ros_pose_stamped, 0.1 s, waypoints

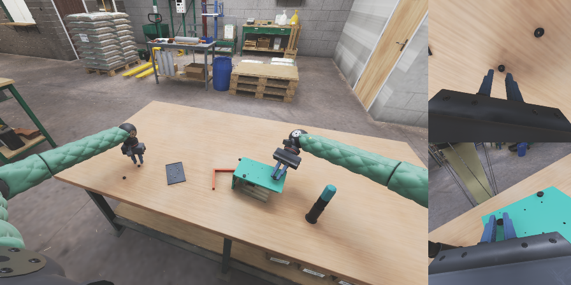R 718 -66 152, -79 35 -50, 40 91 -1, 15. L 697 669 33, -1 0 -100, -32 95 0, 26. Base. Camera 147 31 759, 74 24 -63, 31 -95 0
right_pose: {position: {x: 0.7183, y: -0.0659, z: 0.1517}, orientation: {x: -0.180, y: -0.847, z: -0.101, w: 0.490}}
right_gripper: {position: 0.0153}
left_pose: {position: {x: 0.6975, y: 0.6693, z: 0.0331}, orientation: {x: 0.163, y: -0.987, z: 0.002, w: 0.003}}
left_gripper: {position: 0.0265}
base: {forward: 0.0000, left: 0.0000, turn_left: 0.000}

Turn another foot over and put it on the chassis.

right_pose: {position: {x: 0.7175, y: -0.0657, z: 0.1495}, orientation: {x: -0.181, y: -0.847, z: -0.102, w: 0.489}}
right_gripper: {position: 0.0127}
left_pose: {position: {x: 0.6969, y: 0.6689, z: 0.0340}, orientation: {x: 0.161, y: -0.987, z: 0.000, w: 0.001}}
base: {forward: 0.0004, left: 0.0001, turn_left: 0.001}
